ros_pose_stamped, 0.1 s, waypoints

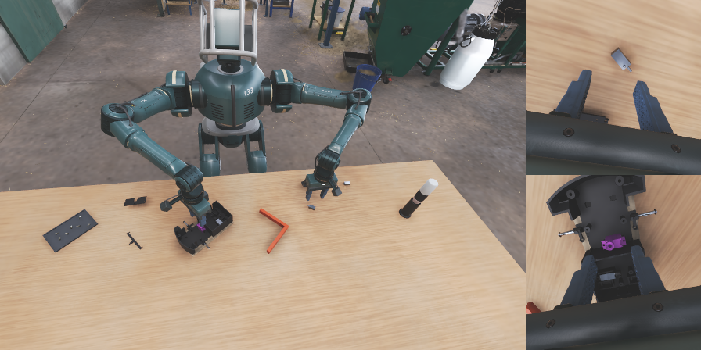R 527 -159 101, 1 -1 -100, -80 -60 0, 42. L 457 296 60, 0 0 -100, 4 -100 0, 51. Base. Camera 1002 -57 863, -64 15 -75, 16 99 6
right_pose: {position: {x: 0.5266, y: -0.1594, z: 0.1011}, orientation: {x: 0.895, y: -0.446, z: 0.009, w: 0.004}}
right_gripper: {position: 0.0419}
left_pose: {position: {x: 0.4565, y: 0.2962, z: 0.0604}, orientation: {x: 1.000, y: 0.022, z: -0.002, w: 0.001}}
left_gripper: {position: 0.0508}
base: {forward: 0.0000, left: 0.0000, turn_left: 0.000}

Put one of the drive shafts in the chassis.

right_pose: {position: {x: 0.5268, y: -0.1595, z: 0.1004}, orientation: {x: 0.895, y: -0.446, z: 0.008, w: 0.004}}
left_pose: {position: {x: 0.4597, y: 0.2938, z: 0.0570}, orientation: {x: 0.998, y: -0.058, z: -0.002, w: 0.001}}
left_gripper: {position: 0.0523}
base: {forward: -0.0008, left: -0.0002, turn_left: 0.000}
